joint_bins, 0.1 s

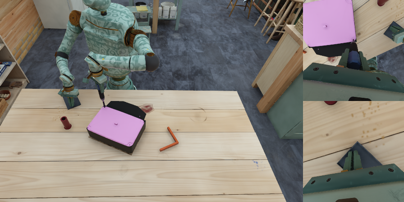R joints 39 22 -57 100 59 -99 62, 470 -78 18, 30 13 -95, 43 -90 1, 4. L joints 113 48 -100 120 131 -104 88, 419 193 274, 1 0 -100, -25 -97 0, 28. Torso joints 321. Base. Camera 974 799 1083, -59 -28 -76, -48 88 4

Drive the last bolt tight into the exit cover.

128 128 128 128 129 128 128 3 128 128 128 128 128 128 128 1 128 128 128 128
